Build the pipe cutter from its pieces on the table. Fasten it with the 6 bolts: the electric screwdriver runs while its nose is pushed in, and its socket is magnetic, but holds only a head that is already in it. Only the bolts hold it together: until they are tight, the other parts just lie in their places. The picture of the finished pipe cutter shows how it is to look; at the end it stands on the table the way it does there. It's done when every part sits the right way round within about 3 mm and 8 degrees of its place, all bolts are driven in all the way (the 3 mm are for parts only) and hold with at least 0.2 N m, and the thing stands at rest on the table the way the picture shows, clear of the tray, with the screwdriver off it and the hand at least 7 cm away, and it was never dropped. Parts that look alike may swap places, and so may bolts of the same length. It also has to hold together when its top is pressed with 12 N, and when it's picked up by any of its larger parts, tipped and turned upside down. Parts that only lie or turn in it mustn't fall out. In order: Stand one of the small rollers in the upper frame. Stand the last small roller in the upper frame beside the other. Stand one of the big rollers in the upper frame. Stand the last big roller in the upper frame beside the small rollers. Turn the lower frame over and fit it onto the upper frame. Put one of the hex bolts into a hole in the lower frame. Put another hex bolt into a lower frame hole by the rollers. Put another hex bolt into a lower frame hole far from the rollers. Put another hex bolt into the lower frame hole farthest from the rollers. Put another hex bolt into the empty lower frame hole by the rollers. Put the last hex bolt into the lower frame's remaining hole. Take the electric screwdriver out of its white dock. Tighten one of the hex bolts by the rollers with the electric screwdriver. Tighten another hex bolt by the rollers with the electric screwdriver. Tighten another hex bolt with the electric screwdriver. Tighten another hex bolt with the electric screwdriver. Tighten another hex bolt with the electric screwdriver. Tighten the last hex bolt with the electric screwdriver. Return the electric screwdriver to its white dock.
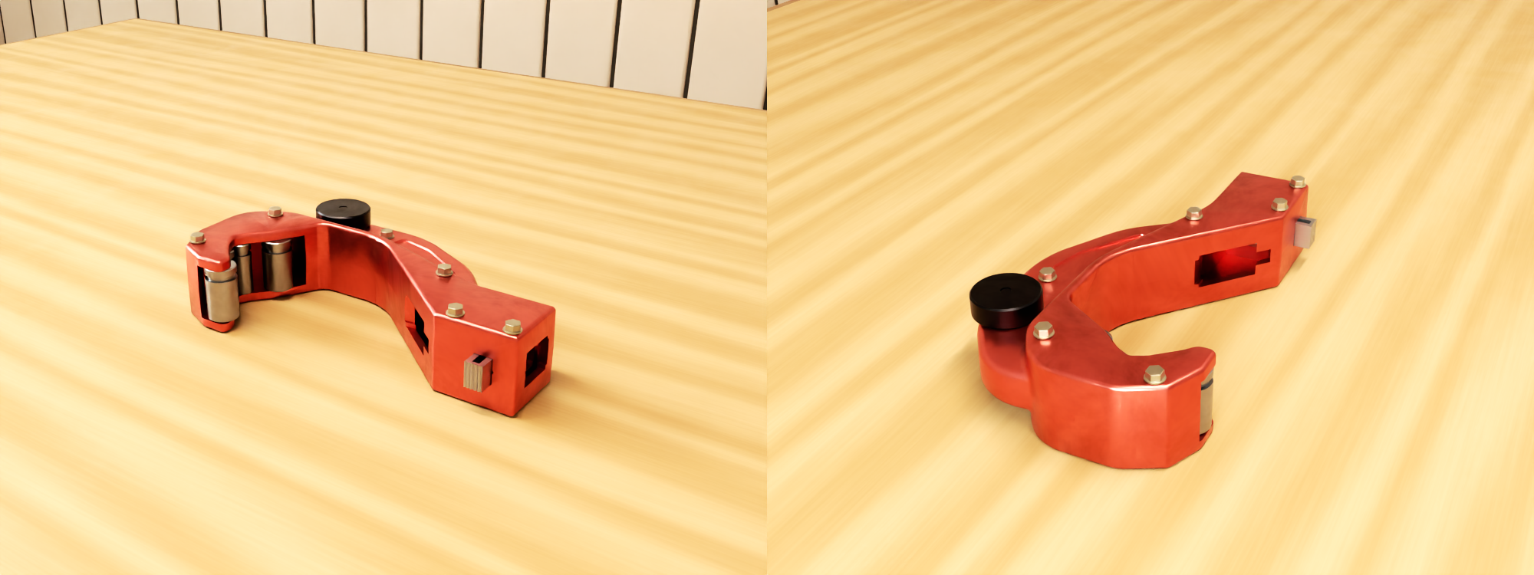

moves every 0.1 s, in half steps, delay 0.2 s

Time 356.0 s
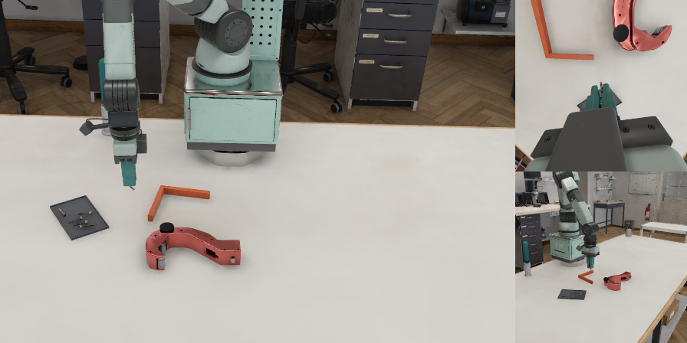C534 R442741589498600500510500400009e441615636

R580522469495502551500
R574528469494502549500
R565532473495502544500
R548536481496502536500
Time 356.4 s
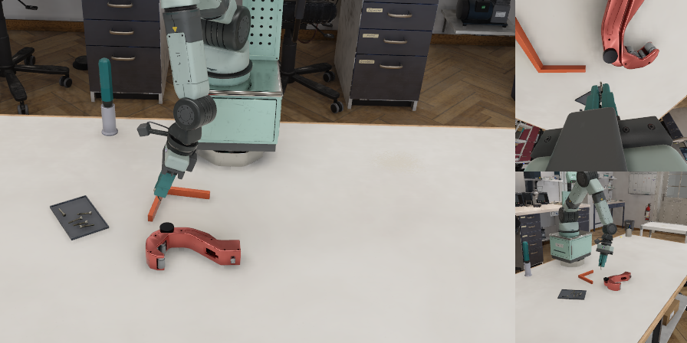C534 R460744583461592497509501400009e471617617

R533536486497500522500
R518532491498500513500
R509526495
R506520498e500520489
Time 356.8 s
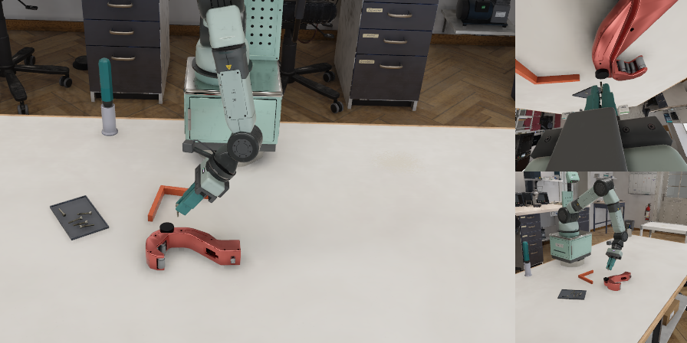C534 R471752578438578495508500400009e490629605

hold
hold
hold
hold
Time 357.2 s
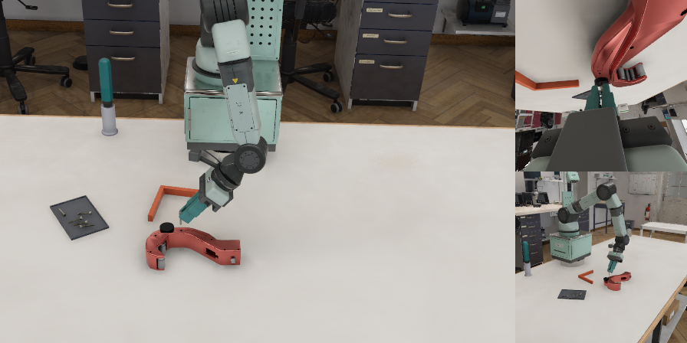C534 R472756577436577495508501400009e492634602

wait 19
R500502500
R501504497
R503504497
R502506499
R500508500
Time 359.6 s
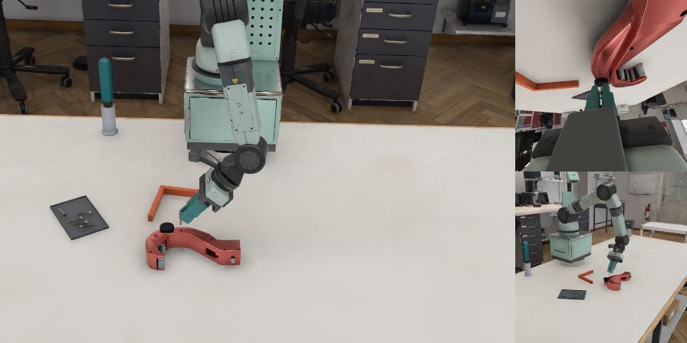C534 R472756577436577495508500400009e492634602

R500508500
R500506500
R500504500
R501504502
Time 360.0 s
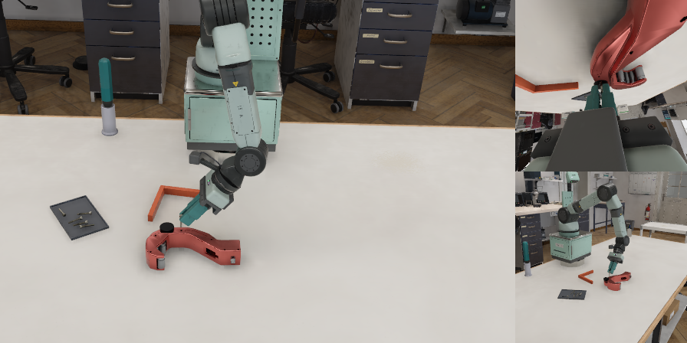C534 R473757577436577495508500400009e492636601

hold
R500502500
R499502498
R500504500
